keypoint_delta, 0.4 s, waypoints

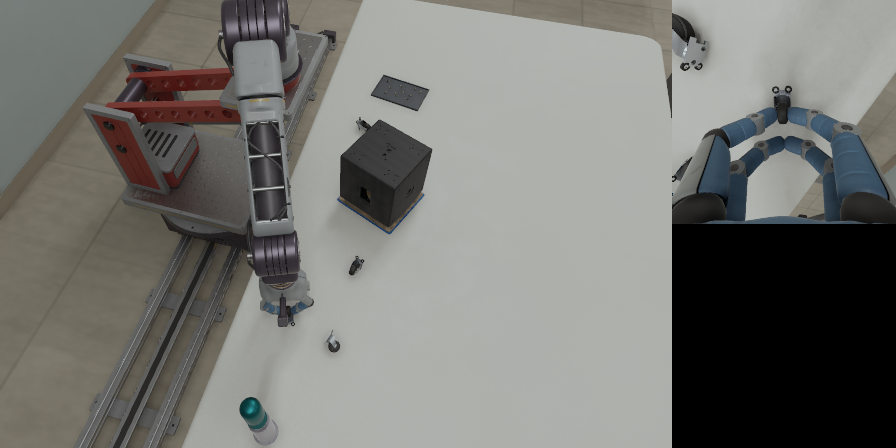R -105 970 426, -2 100 8, -100 -1 -8, 9, tips 18 -14 143, 18 11 142, -18 7 141, -18 -6 141. Base. Camera 1001, 0 84 54, 100 0 0

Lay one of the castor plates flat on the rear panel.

R501502500522501502478501498t500492504i500513505m500515506r500484506 B500500500
